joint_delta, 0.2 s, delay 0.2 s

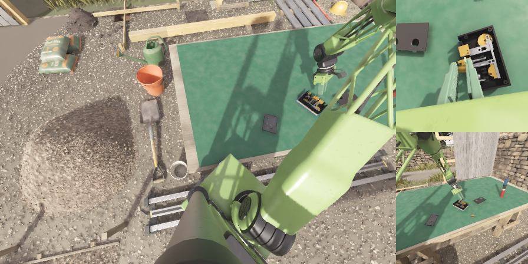R joints -16 49 99 -44 55 -37, 855 84 62, -3 -60 -80, -100 7 -2, 16. Torso joints 578. Base. Camera -21 235 713, 25 26 -93, 72 -69 0

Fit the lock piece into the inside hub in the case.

R487508509489496509484 B500500500
